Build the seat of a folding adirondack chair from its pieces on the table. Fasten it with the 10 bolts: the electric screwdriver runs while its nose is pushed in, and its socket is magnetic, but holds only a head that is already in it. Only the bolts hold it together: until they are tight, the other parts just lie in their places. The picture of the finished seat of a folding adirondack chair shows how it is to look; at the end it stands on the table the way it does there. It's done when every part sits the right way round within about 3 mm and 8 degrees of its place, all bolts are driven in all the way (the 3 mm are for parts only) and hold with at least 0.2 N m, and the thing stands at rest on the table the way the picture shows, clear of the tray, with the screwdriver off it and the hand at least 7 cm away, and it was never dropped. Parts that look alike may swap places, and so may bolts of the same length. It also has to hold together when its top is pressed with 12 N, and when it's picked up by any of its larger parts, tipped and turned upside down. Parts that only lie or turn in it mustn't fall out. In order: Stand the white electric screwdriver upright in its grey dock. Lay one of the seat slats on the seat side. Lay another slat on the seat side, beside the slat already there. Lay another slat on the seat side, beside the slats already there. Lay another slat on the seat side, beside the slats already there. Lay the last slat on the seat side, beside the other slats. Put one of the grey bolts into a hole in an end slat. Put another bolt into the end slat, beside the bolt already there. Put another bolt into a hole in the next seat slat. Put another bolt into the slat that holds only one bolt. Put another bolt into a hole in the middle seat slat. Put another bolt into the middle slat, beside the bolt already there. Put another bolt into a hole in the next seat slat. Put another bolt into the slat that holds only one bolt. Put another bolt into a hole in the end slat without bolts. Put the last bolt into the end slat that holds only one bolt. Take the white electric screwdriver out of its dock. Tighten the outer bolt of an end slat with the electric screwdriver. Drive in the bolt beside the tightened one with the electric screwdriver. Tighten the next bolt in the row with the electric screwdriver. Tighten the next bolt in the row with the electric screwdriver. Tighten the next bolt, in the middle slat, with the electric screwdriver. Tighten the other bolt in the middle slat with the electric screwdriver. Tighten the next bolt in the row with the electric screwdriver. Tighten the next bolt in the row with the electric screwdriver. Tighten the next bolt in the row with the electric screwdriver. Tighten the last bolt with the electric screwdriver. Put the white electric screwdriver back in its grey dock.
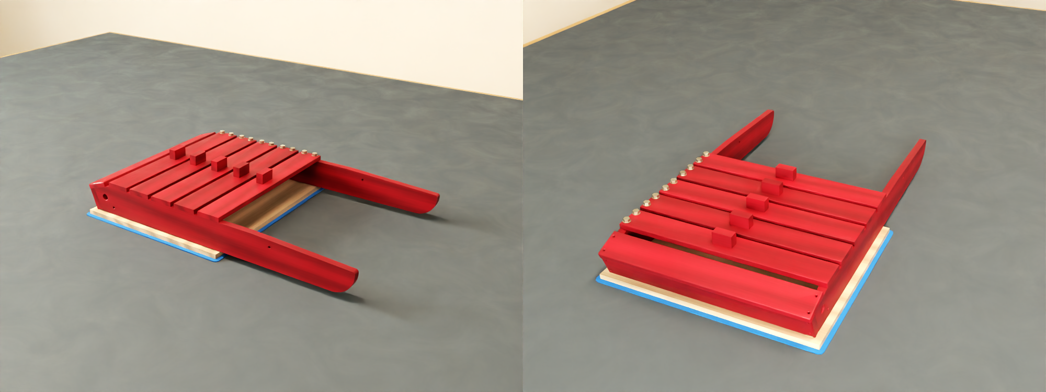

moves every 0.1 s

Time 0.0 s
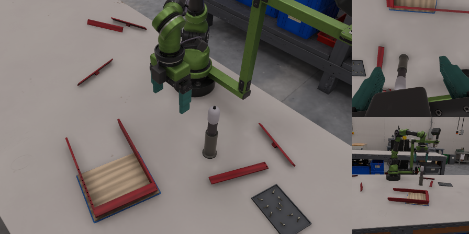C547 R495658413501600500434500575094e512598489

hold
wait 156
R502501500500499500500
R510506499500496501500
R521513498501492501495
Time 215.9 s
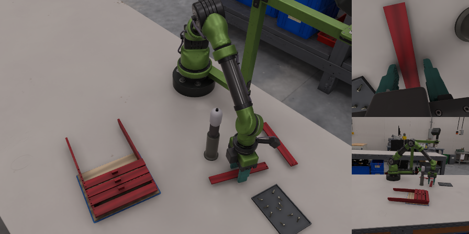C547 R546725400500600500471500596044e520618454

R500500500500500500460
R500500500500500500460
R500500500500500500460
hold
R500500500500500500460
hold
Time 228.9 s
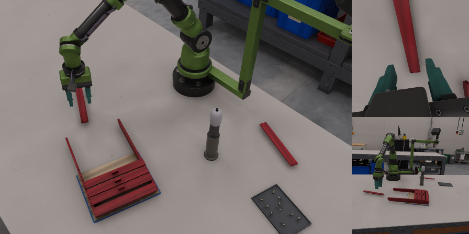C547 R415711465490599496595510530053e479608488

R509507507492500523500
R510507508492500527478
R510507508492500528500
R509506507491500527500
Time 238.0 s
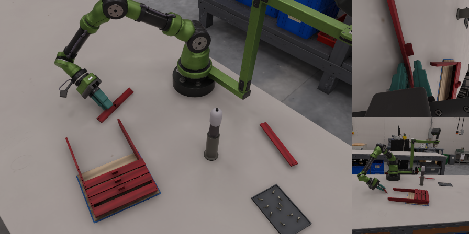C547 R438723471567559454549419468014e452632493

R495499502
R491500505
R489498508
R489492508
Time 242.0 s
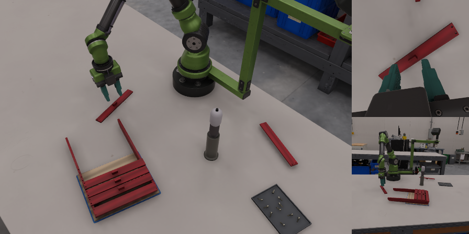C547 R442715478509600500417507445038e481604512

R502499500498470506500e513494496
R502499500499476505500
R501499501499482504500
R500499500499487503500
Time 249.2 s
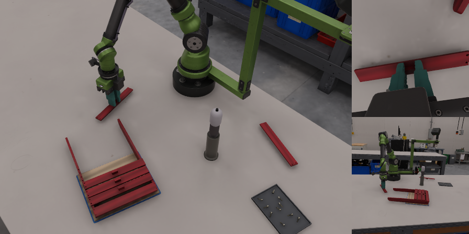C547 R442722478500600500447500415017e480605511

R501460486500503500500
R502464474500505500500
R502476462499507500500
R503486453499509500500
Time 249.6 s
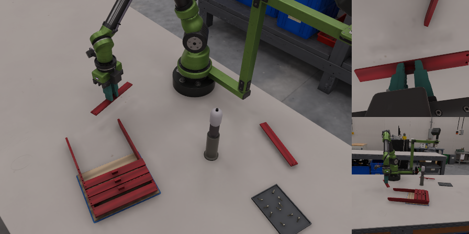C547 R442707467499600500441499419017e487601508

R504490449499511500500
R504490448500511500500
R505489449500511500500
R505491450499511500500
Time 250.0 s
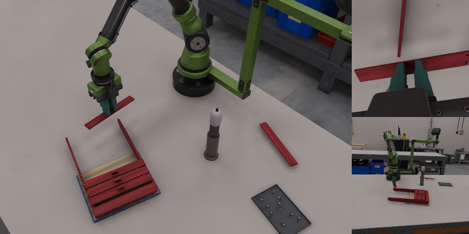C547 R444703445500600500429500430017e482604499

R505494450499511500500
R504498448500511499500
R505501446500510499500
R505506448500510500500
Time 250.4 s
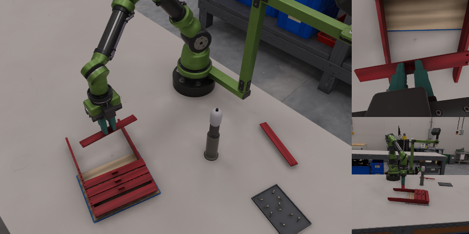C547 R446701423501600500418501442017e476611486

R505512450500510501500
R504517457500509500500
R502519468499507500500
R500520481
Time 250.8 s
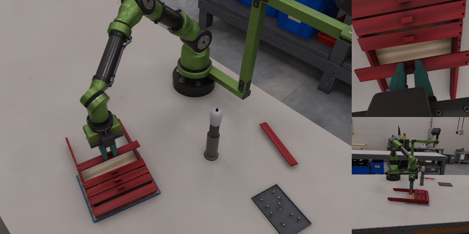C547 R448708404501600501411501454017e473621472

R500521492
R500515498
R500507501500500500500
hold
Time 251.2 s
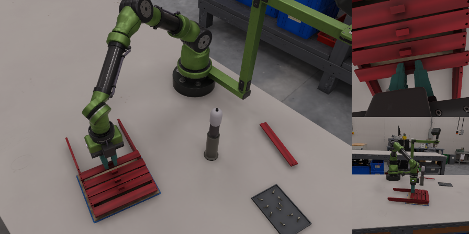C547 R448714402501600500411500454017e471624469

hold
hold
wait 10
R500501499
R501502499
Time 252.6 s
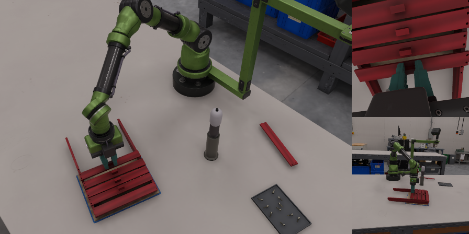C547 R448714402501600500411501454017e471624469

R501503499
R500503500
R500503500
R500503501
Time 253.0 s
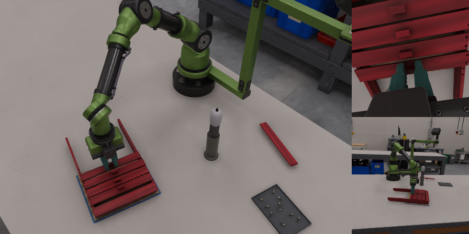C547 R449716402501600500411501454017e471625469

R500503500
R500502500
hold
hold
R500501500
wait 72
R500501500500500500515
R500501500500500500513
hold
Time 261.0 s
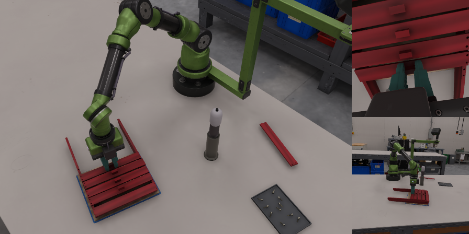C547 R448716402500600500411500454017e471625468

hold
hold
hold
R501498500
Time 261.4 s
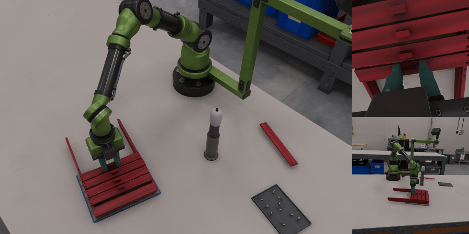C547 R449716402500600500411501454030e471625468

R502488499
R507477497
R517470493500501500500
R527468491
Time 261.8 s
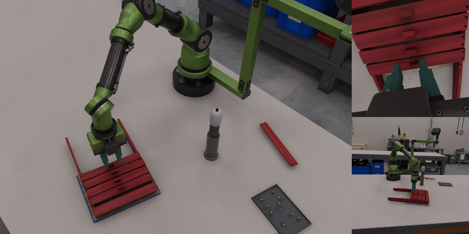C547 R452708401500600500411500455030e474622469

R530464492
R529462493500500500505
R532463493500501500500
R536466492500501500504
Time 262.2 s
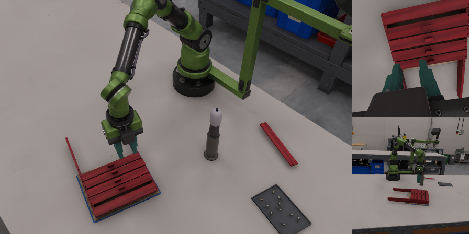C547 R466692398500600500410500456030e483615471

R540467493
R543469494
R546472495500501500500
R546475497500501499504
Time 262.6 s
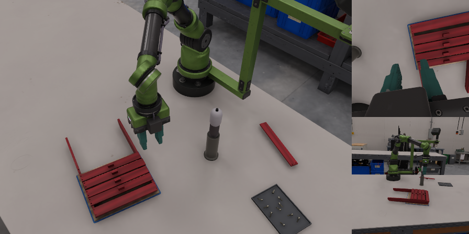C547 R484679395500600500410500457034e492610471

R546478500500501499500
R547481503500501500506
R548484506
R549486508500501500503
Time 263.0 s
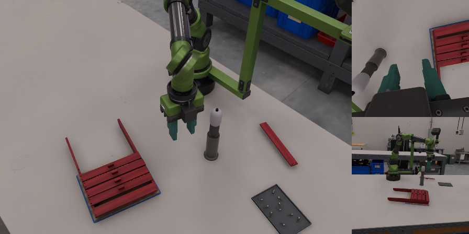C547 R505670396500600500409500458040e500606473

R549490509
R549493510500501500500
R549497513
R548500516501501499505
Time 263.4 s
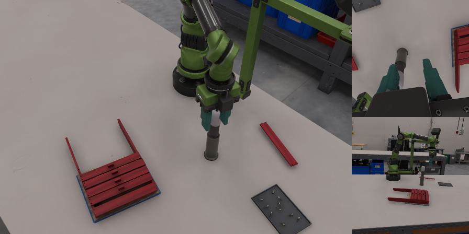C547 R526667400500600500409500459042e507604476

R547504518501501499500e510497505
R546507520500501500500
R544512523500501500500
R542516525500501500503
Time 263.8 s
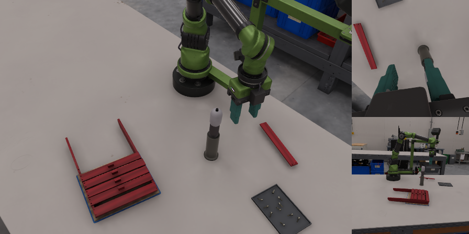C547 R546670409500600501408500461047e512602478

R538520526500501499500
R534523526500501499500
R532526528500501500500
R530528529500501500500
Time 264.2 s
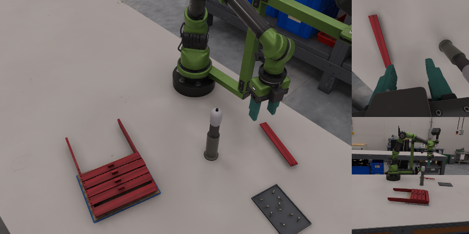C547 R561680421500600501407500462050e516601480

R528530528
R526533526500501500500
R520539524
R514542523
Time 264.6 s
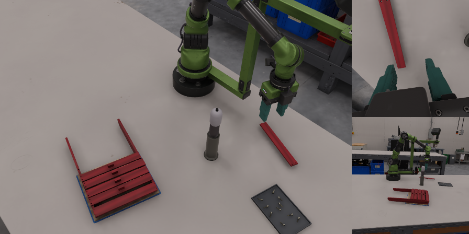C547 R572695432499600500407500463050e520602477

R512537522500501499500
R512529521
R510520516
R508511510
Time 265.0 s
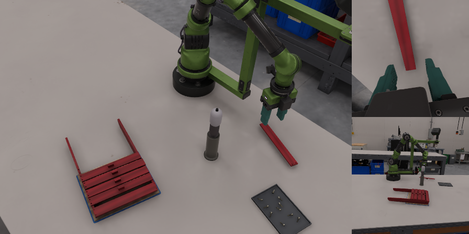C547 R577708441500600500407500464050e524604473

R504505505
hold
hold
hold
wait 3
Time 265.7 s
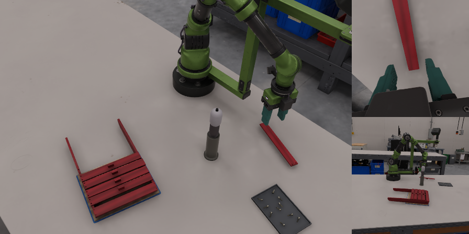C547 R578709442500600500407500464050e525605473

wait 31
R501502497500500500497
R505510488500500500507e502510483
R509517478500500500504
R510521473e504524466
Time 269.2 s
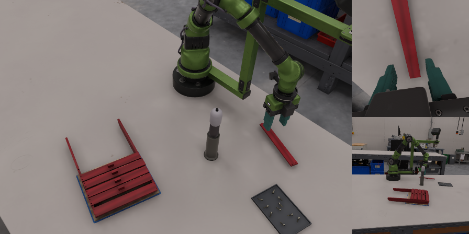C547 R580713437500600501407500464050e526609466

R509521474
R506519483e502520477
R503517492e499516483
R501516497
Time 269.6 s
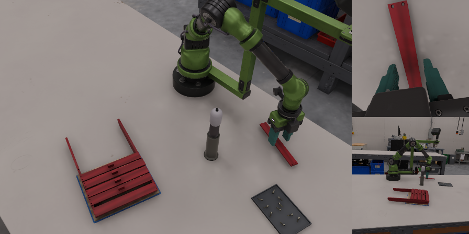C547 R583722429500600501407500464044e527618456

R500513500e500508492
R500507501
hold
hold
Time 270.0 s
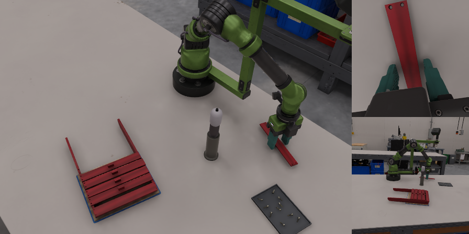C547 R583725429500600500407500464044e527620453

R500499500500500500460
R500500500500500500460
R500500500500500500460
hold
R500500500500500500472
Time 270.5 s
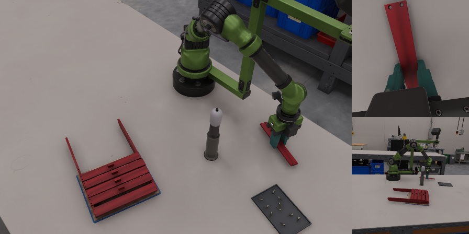C547 R583725429500600500407500464024e527620453

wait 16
R500499500
R499491500
R497480499
R489469494
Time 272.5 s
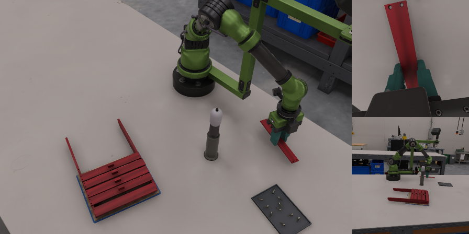C547 R582719429500600500407500464024e525618455

R479461489
R473456486
R471454485501500501500
R471455486
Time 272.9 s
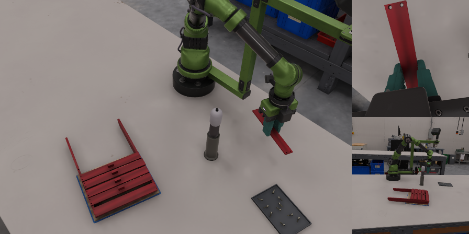C547 R570700423500600501407500464024e516609465

R472458488
R470461490500501500500e485488521
R468463491
R467462490
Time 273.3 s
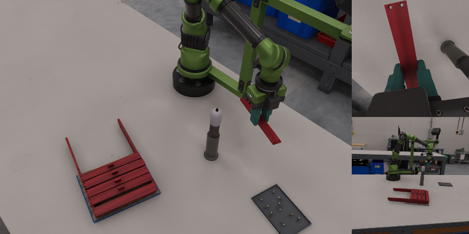C547 R557683419501600501406501465024e510604475

R467460490
R468459490501501501500
R467461490
R460474489
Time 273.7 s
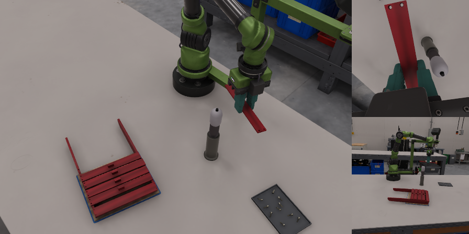C547 R542666414500600501406501466024e508601482

R452489489
R446498492
R444500496501501500500
R445502501
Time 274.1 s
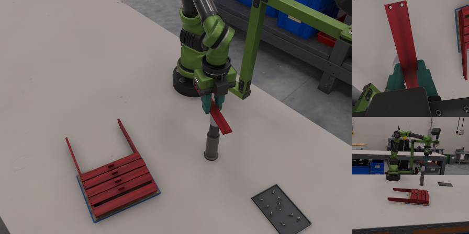C547 R519665412501600502406501466024e504600486

R446502504
R446500506
R447498507
R448497509500501500500
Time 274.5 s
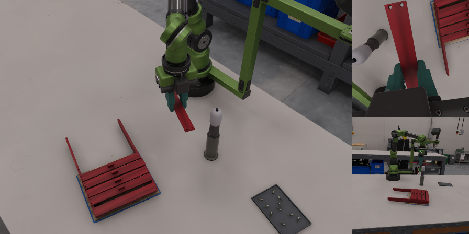C547 R496665414501600502406501467024e501599490

R449498512
R449500515
R449503517500501500500
R450506519
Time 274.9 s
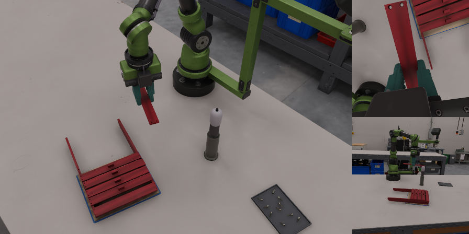C547 R474665421502600501405502468024e498599493

R451509521e487502508
R453512524
R453514525
R456516526499501500500
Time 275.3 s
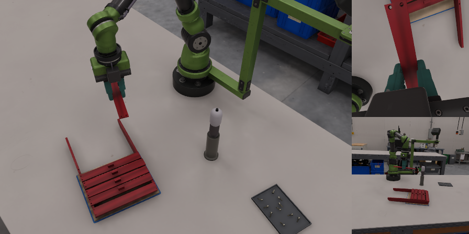C547 R453670432501600501405502468024e492600496

R457518527
R459522530
R461525532
R463527533500501501500
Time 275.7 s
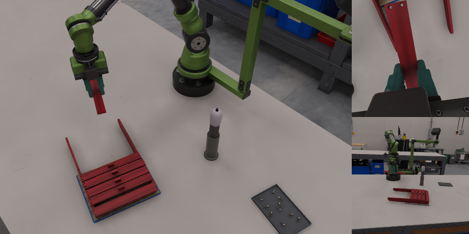C547 R436680445502600500405502469024e486602500

R465528533
R467530533
R470533532
R474536530e478511511
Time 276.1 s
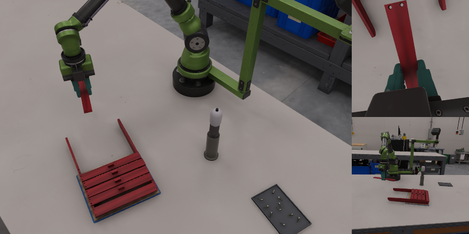C547 R422694459501600500405501470024e478606503

R477537528
R479538529500501501500
R481539530
R484539528
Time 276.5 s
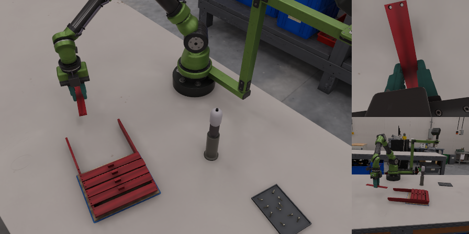C547 R413711472501600500404501471024e469612508

R487536524
R492528515
R497518505
R500514501500500501500
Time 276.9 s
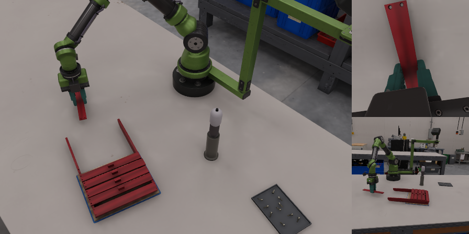C547 R410722477500600500404500471024e463617510

R502513500
R502508500
R501503500
hold
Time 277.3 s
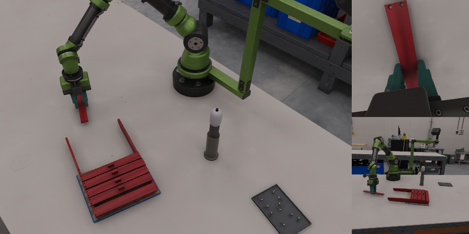C547 R411725477500600500404500471024e462618509

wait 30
R500500500500500500520
hold
hold
hold
hold
